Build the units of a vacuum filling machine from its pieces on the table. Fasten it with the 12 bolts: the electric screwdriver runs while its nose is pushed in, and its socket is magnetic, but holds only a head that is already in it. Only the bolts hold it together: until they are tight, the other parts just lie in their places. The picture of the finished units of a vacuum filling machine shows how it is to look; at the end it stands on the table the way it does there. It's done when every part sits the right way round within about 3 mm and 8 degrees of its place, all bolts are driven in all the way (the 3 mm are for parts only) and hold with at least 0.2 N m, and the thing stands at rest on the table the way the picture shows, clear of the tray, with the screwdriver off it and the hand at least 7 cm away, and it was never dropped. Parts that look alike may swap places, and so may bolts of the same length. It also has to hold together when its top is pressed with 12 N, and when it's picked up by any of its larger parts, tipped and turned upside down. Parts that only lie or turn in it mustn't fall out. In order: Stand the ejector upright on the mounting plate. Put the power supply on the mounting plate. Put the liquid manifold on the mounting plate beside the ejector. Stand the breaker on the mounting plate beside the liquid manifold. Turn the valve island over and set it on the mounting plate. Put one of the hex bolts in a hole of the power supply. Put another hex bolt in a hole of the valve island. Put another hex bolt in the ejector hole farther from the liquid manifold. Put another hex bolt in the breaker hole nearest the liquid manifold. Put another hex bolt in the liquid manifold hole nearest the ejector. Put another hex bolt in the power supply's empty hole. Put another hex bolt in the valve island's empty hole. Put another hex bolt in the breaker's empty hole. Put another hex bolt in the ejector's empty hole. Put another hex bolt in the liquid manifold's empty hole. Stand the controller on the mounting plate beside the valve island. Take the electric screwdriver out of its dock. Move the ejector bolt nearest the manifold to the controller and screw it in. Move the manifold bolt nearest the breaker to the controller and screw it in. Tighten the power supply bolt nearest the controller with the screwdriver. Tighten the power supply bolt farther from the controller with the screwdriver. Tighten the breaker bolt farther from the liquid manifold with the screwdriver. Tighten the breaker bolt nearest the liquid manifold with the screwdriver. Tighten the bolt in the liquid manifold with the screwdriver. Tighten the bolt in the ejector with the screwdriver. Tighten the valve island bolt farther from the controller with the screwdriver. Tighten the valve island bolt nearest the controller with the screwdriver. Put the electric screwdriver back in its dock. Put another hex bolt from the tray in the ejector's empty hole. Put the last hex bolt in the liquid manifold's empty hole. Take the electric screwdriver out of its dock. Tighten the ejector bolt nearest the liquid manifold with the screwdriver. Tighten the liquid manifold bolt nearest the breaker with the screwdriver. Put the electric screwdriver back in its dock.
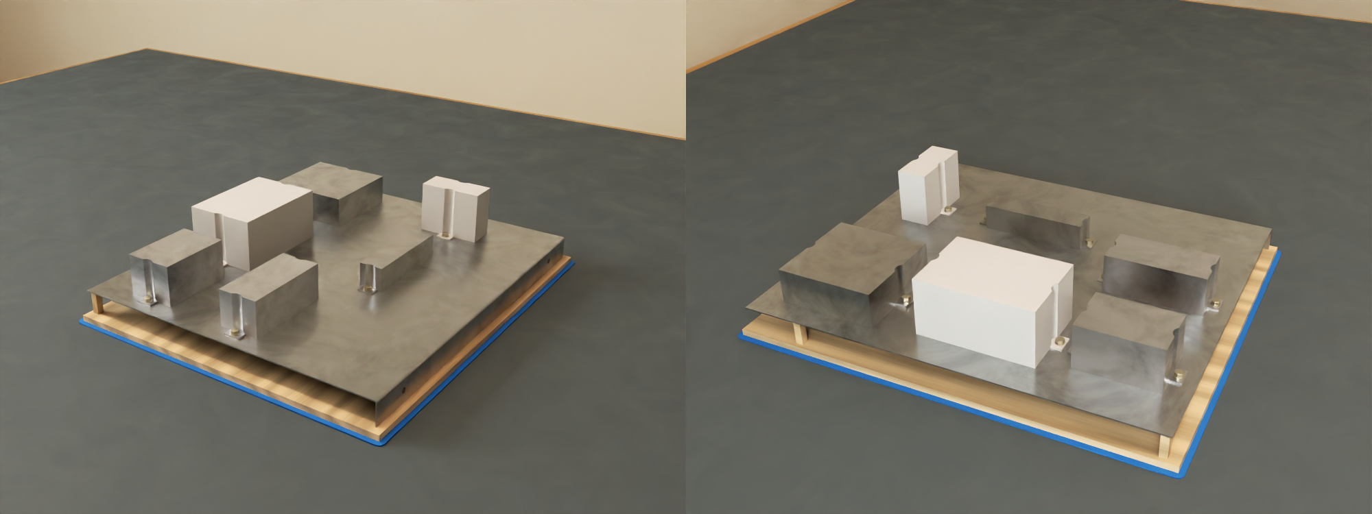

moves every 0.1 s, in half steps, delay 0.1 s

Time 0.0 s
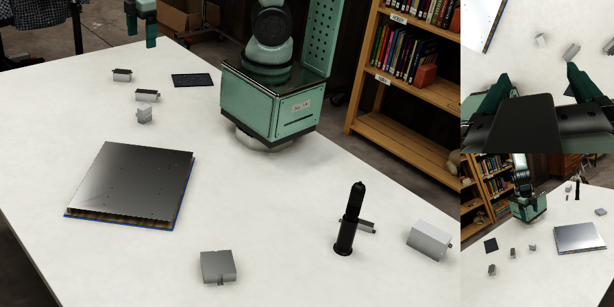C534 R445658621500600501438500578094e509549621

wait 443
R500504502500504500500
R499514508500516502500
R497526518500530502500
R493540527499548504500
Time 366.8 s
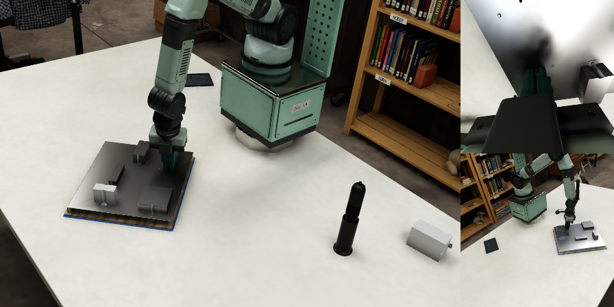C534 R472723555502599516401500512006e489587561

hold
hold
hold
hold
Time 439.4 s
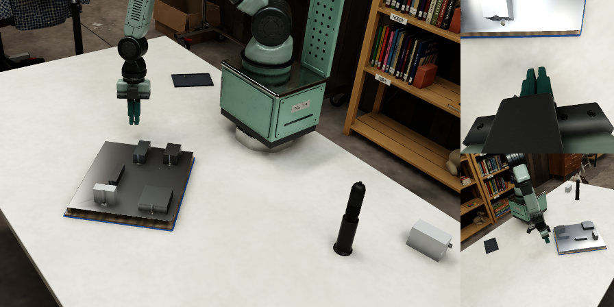C534 R441716594501599483400501497006e465581617

R481496401516506501500e526504348
R481496401516506501500
R483496402516506501500
R487498398516506499500
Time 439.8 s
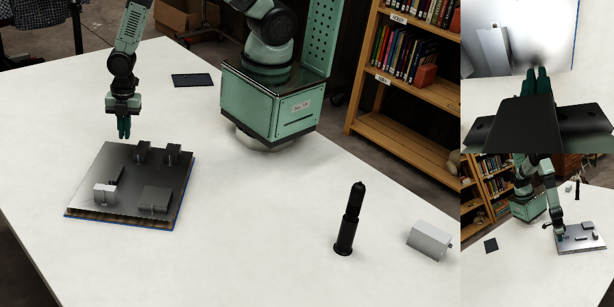C534 R436715573500600495400500503006e472584586

R491500399514506498500
R495498402514506500500
R499496398514504500500
R503496401512504500500
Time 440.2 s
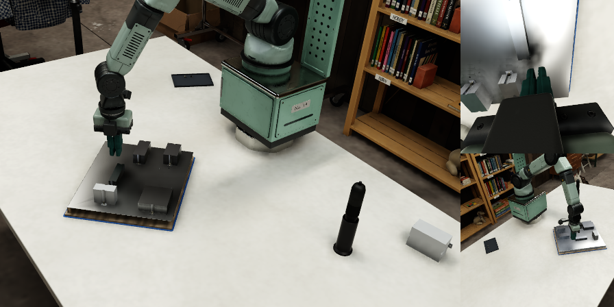C534 R435714551501600506400500507006e481591565

R506496397513506498500
R505496403514506498500
R505508414512504500500
R503524438508504501500
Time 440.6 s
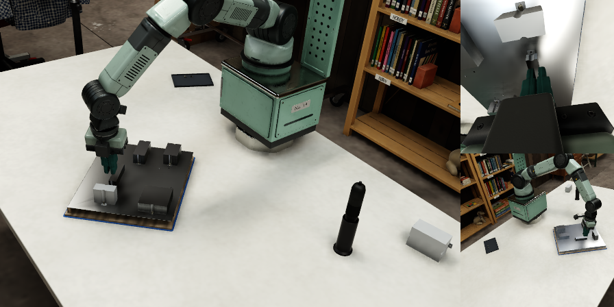C534 R436714530502599516401500511006e488603552

R500532467504502501500
R500532488
R500522500
R500510502
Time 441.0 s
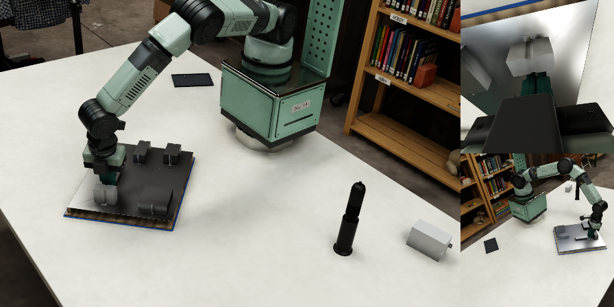C534 R436720526502598518401500512006e488611549

hold
R500500500
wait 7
R502502502
R501504504
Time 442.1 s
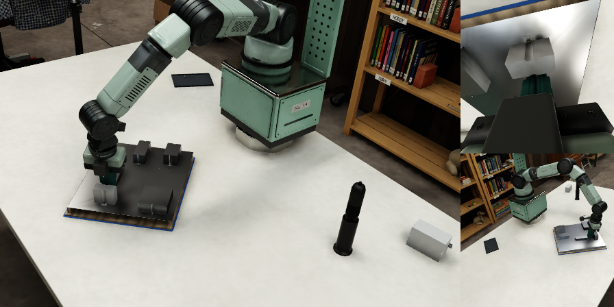C534 R436720526502598518401500512006e487610549

R501506504500502498500
R501506504
R502504502
hold
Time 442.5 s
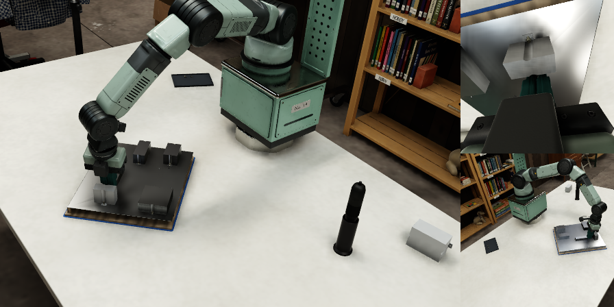C534 R436721527503598518401501513006e487611549

hold
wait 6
R500502500
hold
R500502500
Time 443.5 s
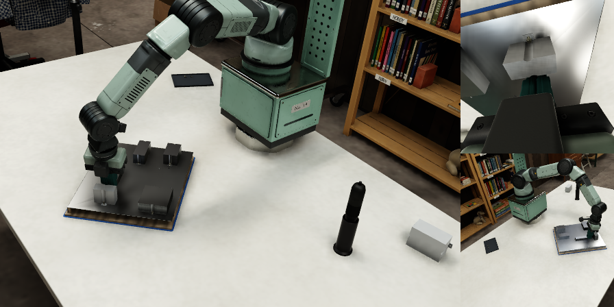C534 R436722527503598518401501513006e487611549

R500504500
R500504500
R500504500
hold
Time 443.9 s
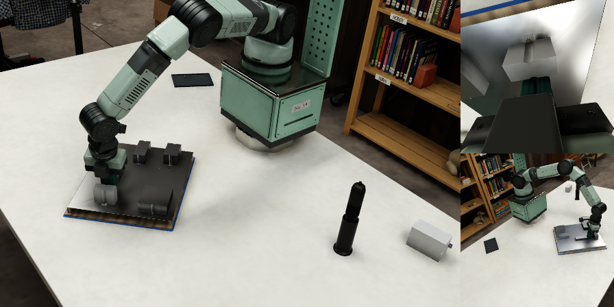C534 R436723527503598518401501513006e487612549

R500502500
R500502500
R500502500
R500502500
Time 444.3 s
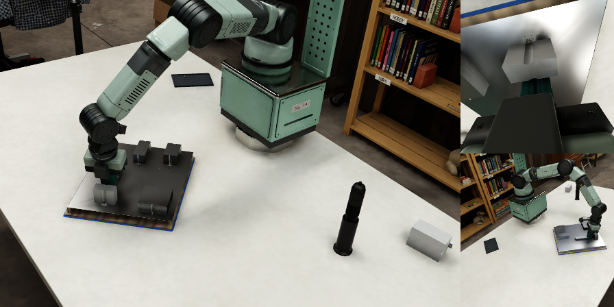C534 R436723527503598518401501513006e487612549

R500504500
hold
hold
hold
hold
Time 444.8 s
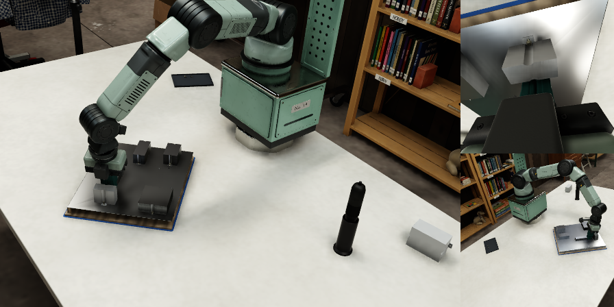C534 R436723527503598518401501513006e487612549

hold
hold
hold
hold
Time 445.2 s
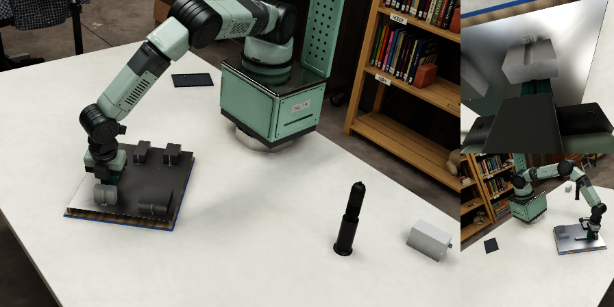C534 R436723527503598518401501513006e487612549

hold
hold
hold
Re471490525
hold
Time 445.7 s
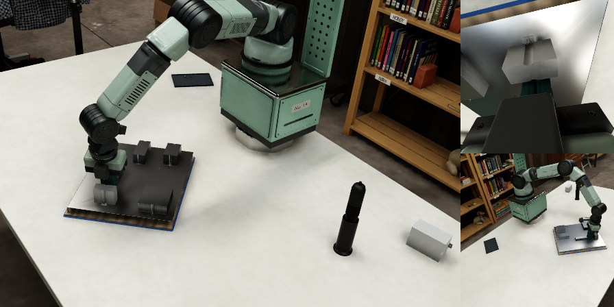C534 R436723527503598518401500513006e484611551

hold
hold
hold
R500502500500500500504
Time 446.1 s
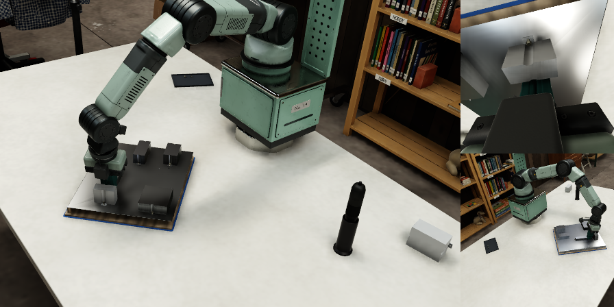C534 R436723527503598518401500513006e483611552

hold
hold
hold
hold
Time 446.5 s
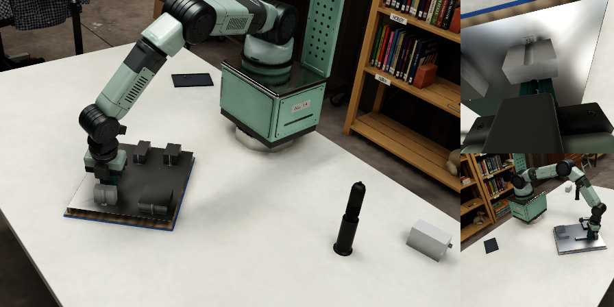C534 R436723527503598518401500513010e483611552

hold
hold
hold
hold
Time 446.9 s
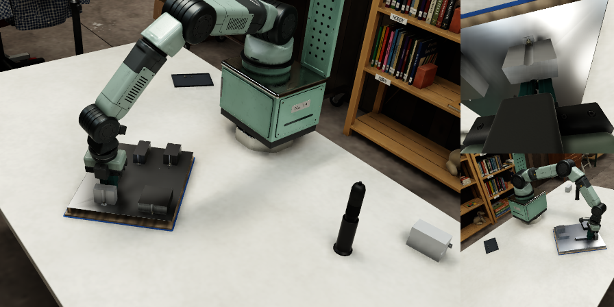C534 R436723527503598518401501513010e483611552

hold
hold
hold
hold
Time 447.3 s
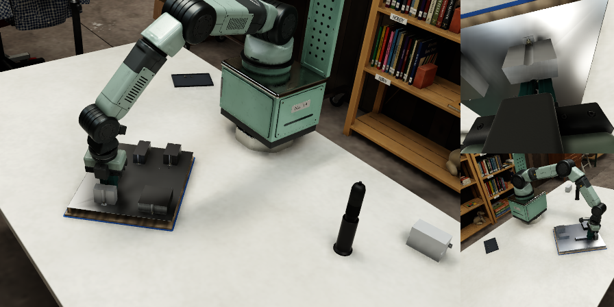C534 R436723527503598518401501513010e483611552

hold
hold
hold
hold
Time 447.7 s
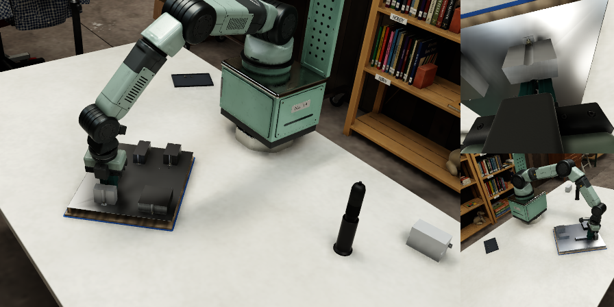C534 R436723527503598518401501513010e483611552

hold
hold
hold
hold
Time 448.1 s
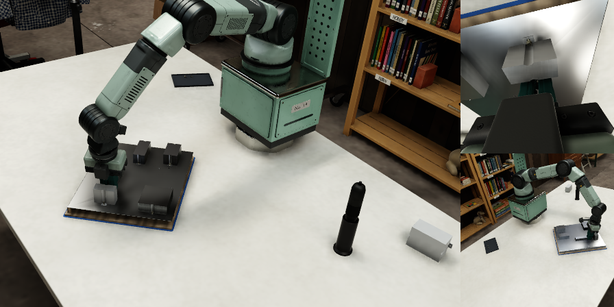C534 R436723527503598518401501513010e483611552

hold
hold
hold
hold
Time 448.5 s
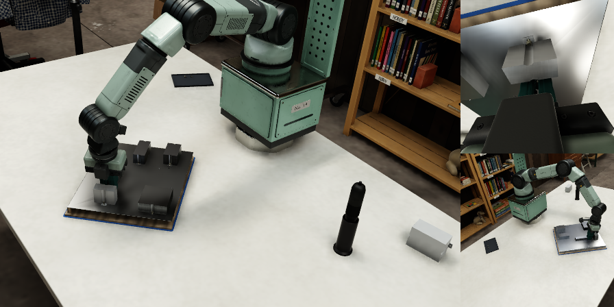C534 R436723527503598518401501513010e483611552

hold
hold
hold
hold
hold
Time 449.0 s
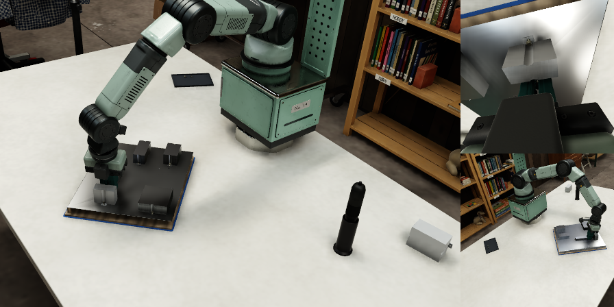C534 R436723527503598518401501513010e483611552

hold
hold
hold
hold
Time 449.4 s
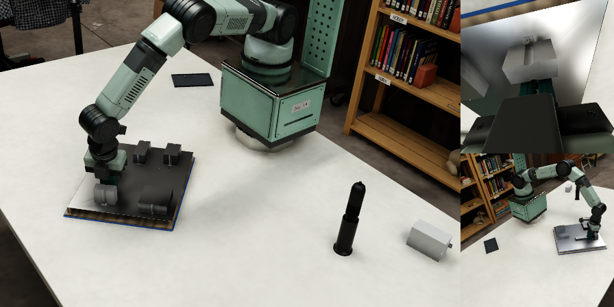C534 R436723527503598518401501513010e483611552

hold
hold
hold
hold
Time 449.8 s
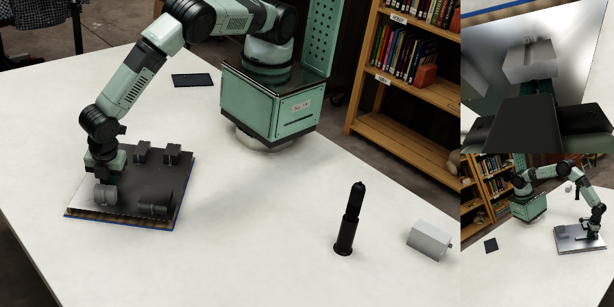C534 R436723527503598518401501513010e483611552

hold
hold
hold
hold
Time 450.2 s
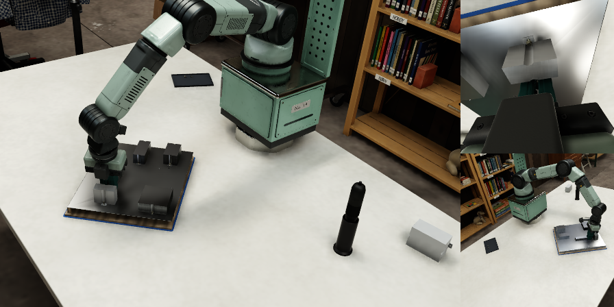C534 R436723527503598518401501513010e483611552

hold
hold
hold
hold
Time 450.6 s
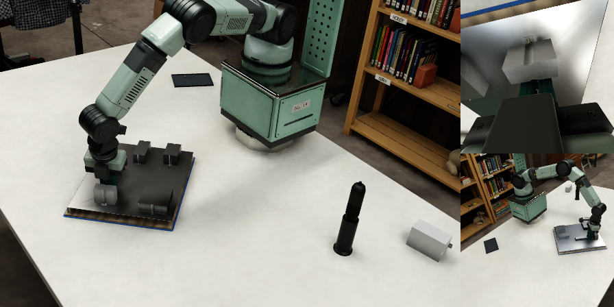C534 R436723527503598518401501513010e483611552

hold
hold
hold
hold
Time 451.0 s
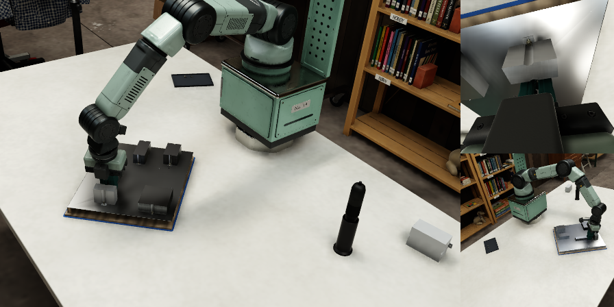C534 R436723527503598518401501513010e483611552

hold
hold
hold
hold
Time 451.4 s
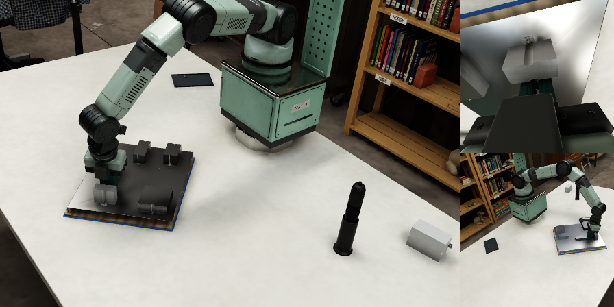C534 R436723527503598518401501513010e483611552

hold
hold
hold
hold
hold
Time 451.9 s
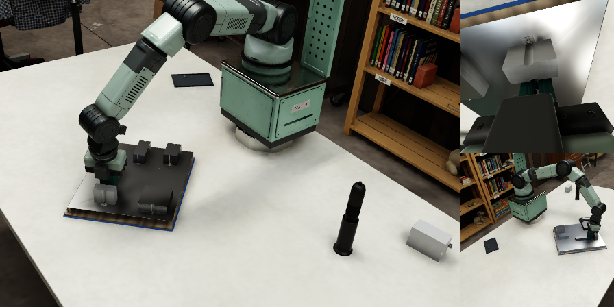C534 R436723527503598518401501513010e483611552

hold
hold
hold
hold
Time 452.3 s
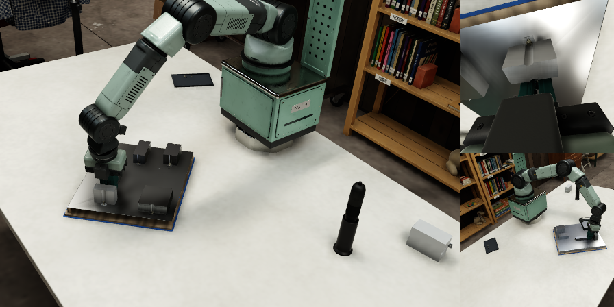C534 R436723527503598518401501513010e483611552

hold
hold
hold
hold
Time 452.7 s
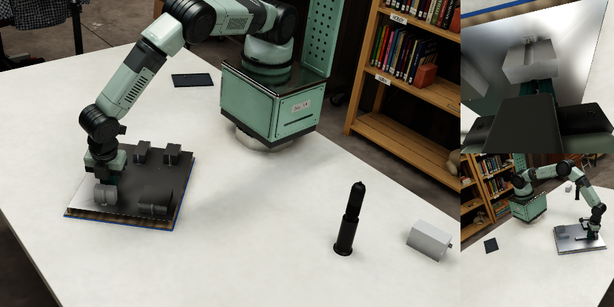C534 R436723527503598518401501513010e483611552

hold
hold
hold
hold
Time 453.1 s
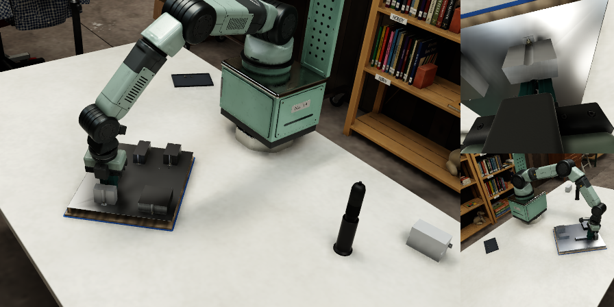C534 R436723527503598518401501513010e483611552

hold
hold
hold
hold
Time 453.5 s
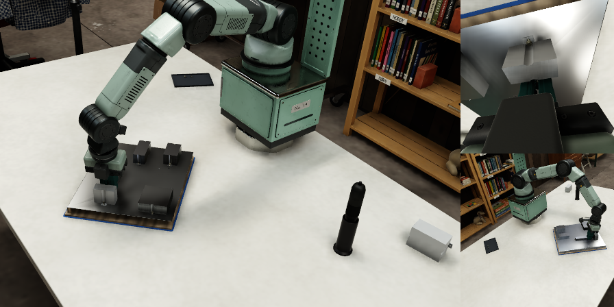C534 R436723527503598518401501513010e483611552

hold
hold
hold
hold
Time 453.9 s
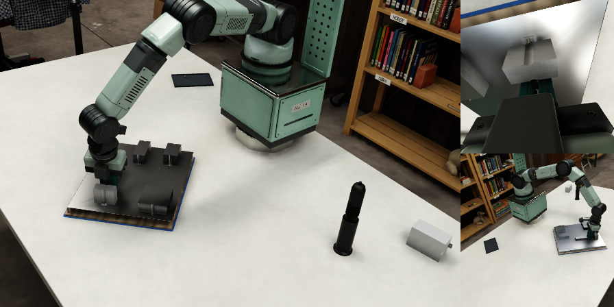C534 R436723527503598518401501513010e483611552

hold
hold
hold
hold
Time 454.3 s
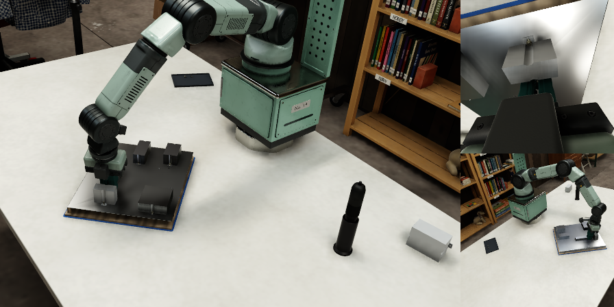C534 R436723527503598518401501513010e483611552

hold
hold
hold
hold
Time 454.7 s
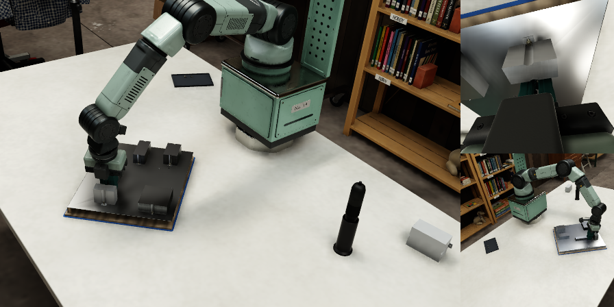C534 R436723527503598518401501513010e483611552

hold
hold
hold
hold
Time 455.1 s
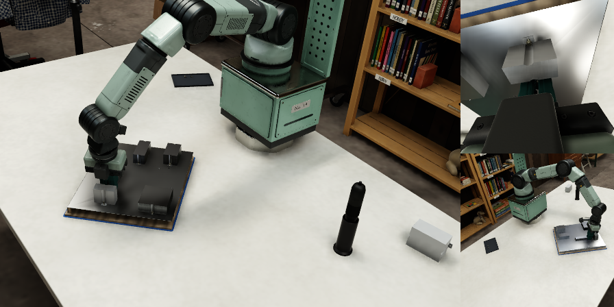C534 R436723527503598518401501513010e483611552

hold
hold
hold
hold
hold
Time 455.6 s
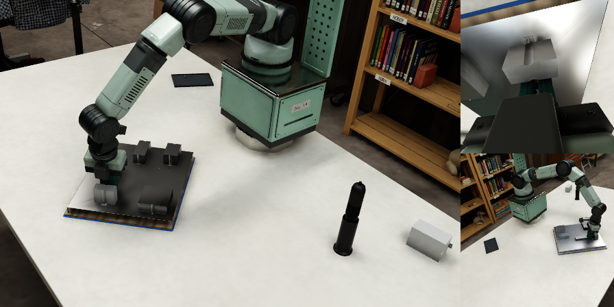C534 R436723527503598518401501513010e483611552

hold
hold
hold
hold
hold
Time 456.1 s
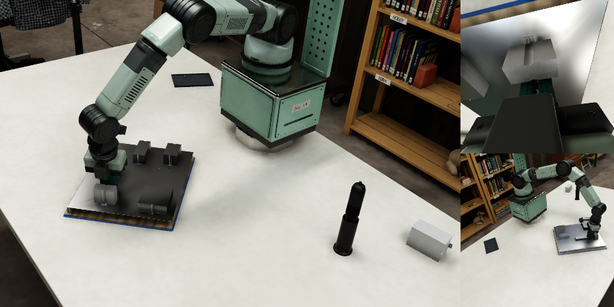C534 R436723527503598518401501513010e483611552

hold
hold
hold
hold
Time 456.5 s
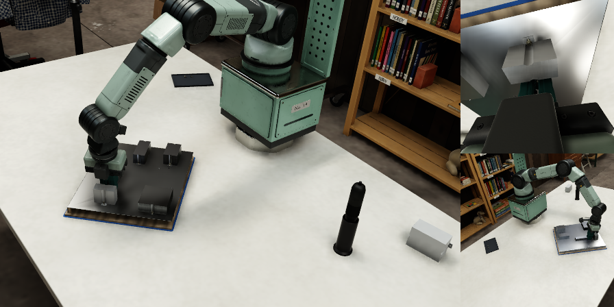C534 R436723527503598518401501513010e483611552

hold
hold
hold
hold
hold
